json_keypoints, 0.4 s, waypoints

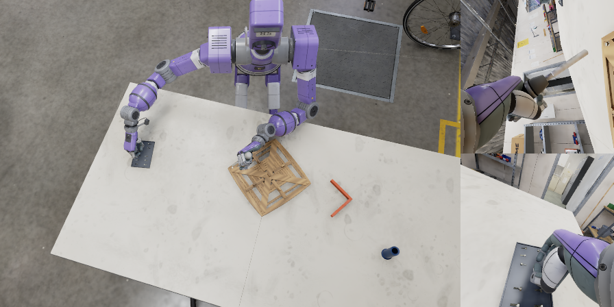R 437 -606 30, 8 20 -98, 93 -38 0, 0, tips 18 36 107, 18 58 108, 6 43 74, -10 40 66. L 589 -74 158, 98 4 -18, -10 93 -36, 0, tips 35 -63 103, 20 -37 69, 5 -36 69, -9 -33 63. Base. Camera 1170 -88 1689, -40 -4 -92, -1 100 -3
{"right": {"points": [427.2, -629.8, 147.0, 427.5, -602.0, 29.8, 446.0, -609.5, 29.8], "thumb": [17.8, 36.2, 106.7], "index": [18.3, 57.9, 108.1], "middle": [6.2, 43.3, 74.1], "ring": [-10.0, 40.1, 65.9]}, "left": {"points": [470.6, -78.5, 178.8, 587.6, -64.8, 154.0, 589.6, -83.4, 161.3], "thumb": [35.5, -63.1, 102.8], "index": [20.0, -36.6, 69.0], "middle": [5.5, -35.5, 68.6], "ring": [-9.2, -32.6, 63.5]}, "base": [0.0, 0.0, 0.000]}

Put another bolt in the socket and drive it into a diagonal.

{"right": {"points": [427.0, -629.0, 135.1, 427.5, -602.0, 17.8, 446.0, -609.6, 17.8], "thumb": [17.9, 36.7, 106.9], "index": [18.3, 57.5, 107.9], "middle": [5.8, 43.6, 73.6], "ring": [-10.0, 40.3, 66.0]}, "left": {"points": [470.7, -78.6, 180.1, 587.6, -64.9, 154.8, 589.6, -83.5, 162.1], "thumb": [34.0, -64.3, 102.3], "index": [20.8, -46.3, 57.9], "middle": [5.0, -45.1, 61.4], "ring": [-10.2, -40.3, 52.5]}, "base": [0.1, 0.1, 0.000]}
